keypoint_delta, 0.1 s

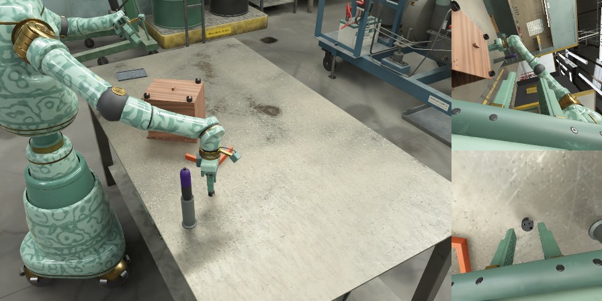R -53 903 1039, 0 100 0, -13 0 -99, 36. L -369 608 1589, 47 -1 -88, -44 -87 -23, 36. Base. Camera 1711, 0 59 80, 100 1 0

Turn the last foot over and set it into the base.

R498512500500500500499500500
